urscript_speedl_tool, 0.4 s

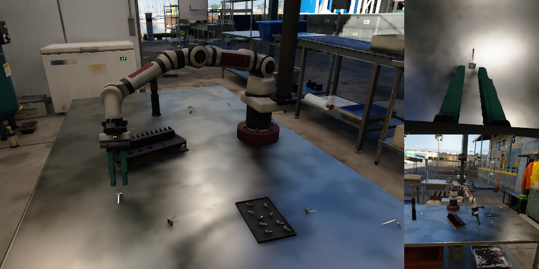R -244 435 681, 4 94 -34, -100 0 -9, 21. Camera 480, -1 40 92, 100 2 0

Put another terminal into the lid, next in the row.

speedl(in_tool([-0.008, 0.001, 0.024, 0.00, 0.00, 0.00]), a=5)
rq_move(189)
